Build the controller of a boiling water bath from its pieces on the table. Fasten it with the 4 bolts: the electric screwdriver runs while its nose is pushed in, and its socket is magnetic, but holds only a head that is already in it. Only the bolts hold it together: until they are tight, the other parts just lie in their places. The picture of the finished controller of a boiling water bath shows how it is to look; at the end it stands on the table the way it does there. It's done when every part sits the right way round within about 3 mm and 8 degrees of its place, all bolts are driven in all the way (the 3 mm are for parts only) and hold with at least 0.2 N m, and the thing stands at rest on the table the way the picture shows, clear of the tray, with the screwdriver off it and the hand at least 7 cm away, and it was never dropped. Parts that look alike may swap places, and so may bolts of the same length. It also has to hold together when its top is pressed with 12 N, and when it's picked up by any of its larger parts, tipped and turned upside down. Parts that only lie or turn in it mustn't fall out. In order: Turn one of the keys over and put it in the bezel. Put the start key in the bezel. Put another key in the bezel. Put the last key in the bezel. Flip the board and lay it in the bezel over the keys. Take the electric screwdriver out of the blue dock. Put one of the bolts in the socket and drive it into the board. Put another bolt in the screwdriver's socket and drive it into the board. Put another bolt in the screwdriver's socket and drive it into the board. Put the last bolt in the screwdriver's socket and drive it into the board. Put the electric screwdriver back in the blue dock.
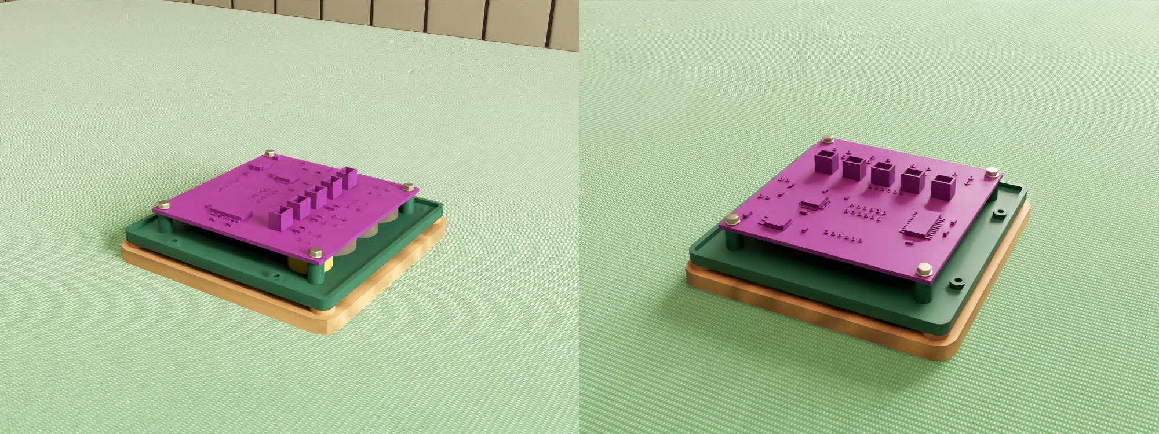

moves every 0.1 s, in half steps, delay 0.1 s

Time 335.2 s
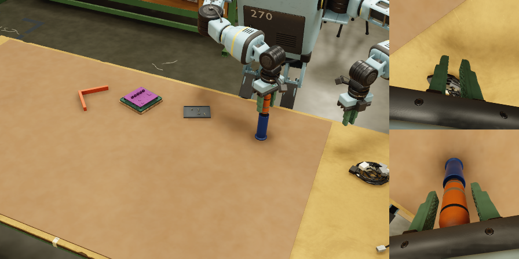C539 R570751592500600501421500439050e517689648 L644755575499600500594501535018e706682618

R500498500500500500460
R500498500500500500460
R500500500500500500460
R500500500500500500467
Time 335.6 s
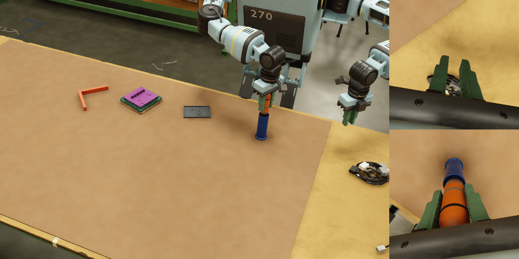C539 R570750592500600501421500439031e517689648 L644755575499600500594501535018e706682618

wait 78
R500498500
R500492500
R500480500
R500466500
R499450503
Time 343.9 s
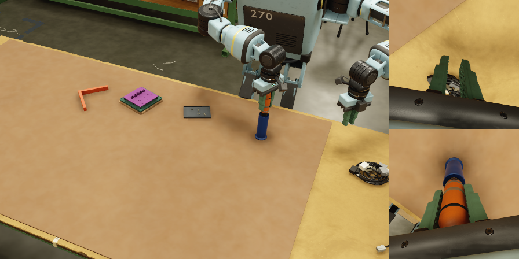C539 R570749592500600501421500439031e517688648 L644755575499600500594501535018e706682618

R499440503
R497432499
R499432498
R501430497
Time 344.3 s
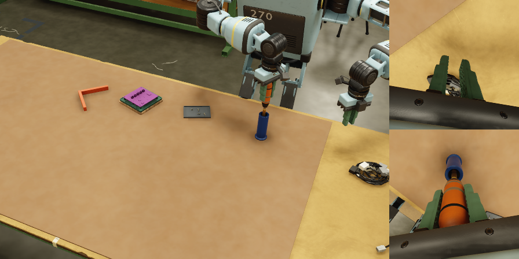C539 R569737592500600501421500439031e516681648 L644755575499600500594501535018e706682618

R502430499
R502434499
R500446500
R500462500
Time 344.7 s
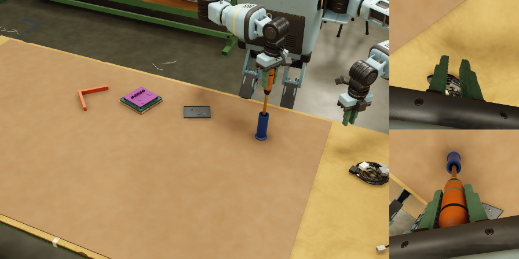C539 R569722592500600501421500439031e517674648 L644755575499600500594501535018e706682618

R497476499
R499488498
R500496500
hold
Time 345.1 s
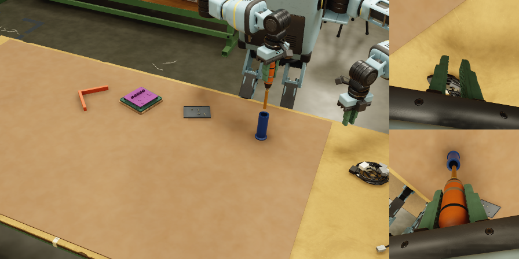C539 R569717592500600501421500439031e517671648 L644755575499600500594501535018e706682618

hold
hold
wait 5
B500497500
B500492500
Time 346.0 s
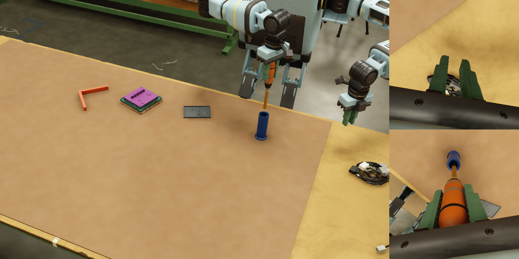C539 R569717592500600501421500439031e517671648 L644755575499600500594501535018e706682618

B500488500
B500484500
B500480500
B500476500
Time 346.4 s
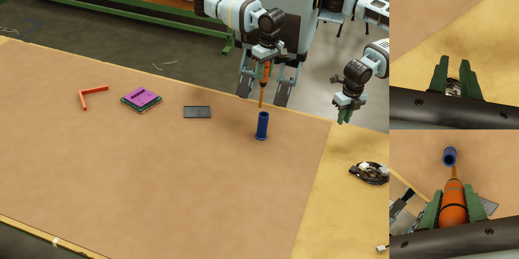C539 R564717594499600501421500439031e513671650 L639755577499600500594501535018e702682620

B500473500
B500470500
B500468499
B500466499
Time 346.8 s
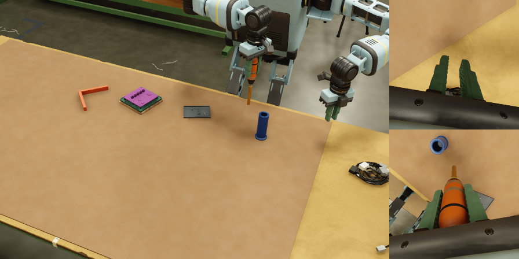C539 R553717599499600501421500439031e503671654 L628755582499600500594501535018e692682624

B500464500
B500462500
B500462500
B500462500
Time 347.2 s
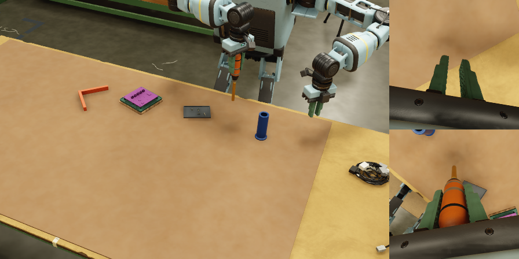C539 R538717605500600501421500439031e488671661 L613755588499600500594501535018e677682630

B500462500
B500463500
B500465499
B500466499
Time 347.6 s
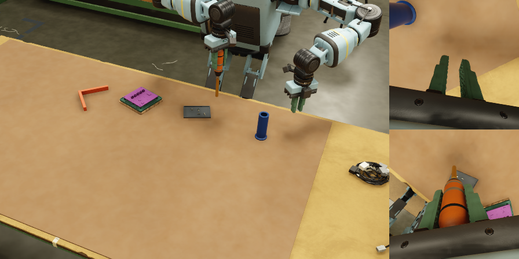C539 R523717612500600501421500439031e473671667 L598755595499600500594501535018e662682637

B500468500
B500471500
B500474500
B500477500
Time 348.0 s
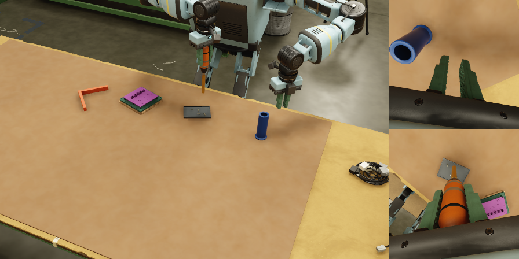C539 R511717617500600501421500439031e460671673 L585755600499600500594501534018e649682642

B500481500
B500485500
B500489500
B500493500
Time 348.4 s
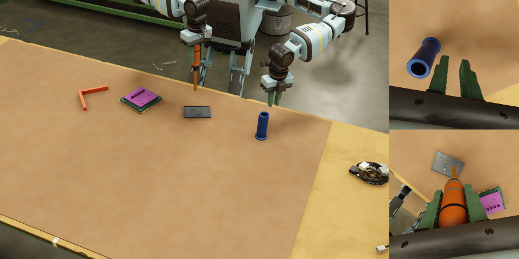C539 R504717621500600501421500439031e453671676 L578755604499600500594501535018e641682646

hold
hold
hold
hold
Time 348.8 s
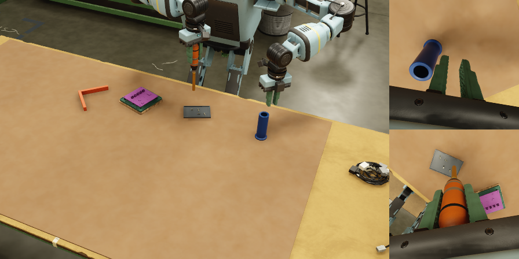C539 R503717621500600501421500439031e451671677 L578755604499600500594501535018e640682647

hold
hold
hold
hold
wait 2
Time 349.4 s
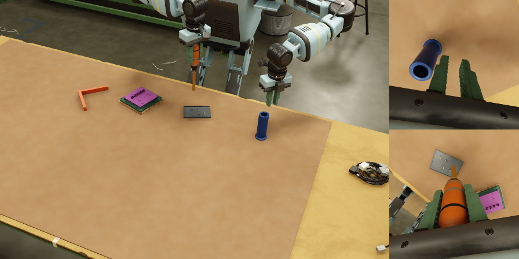C539 R503717621500600501421500439031e451671677 L578755604499600500594501535018e640682647

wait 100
R498496501 L498498501
R496492501 L494492502
R492486503500506500500 L483486506
R482484504500516500500 L469482514
R472486504500528500500 L454486521497502499500
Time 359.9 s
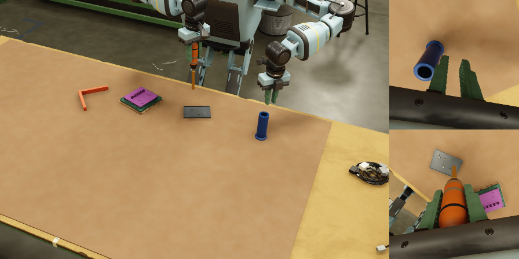C539 R502715621500600501419500442031e450670677 L575753605499600500594501534018e639682646

R462494505500542500500 L439492526496504499500
R456504508500552500500 L427502529496504499496
R454512508500558500500 L421510529497504499500
R454518508500560500500 L421516529496504499495e443506461
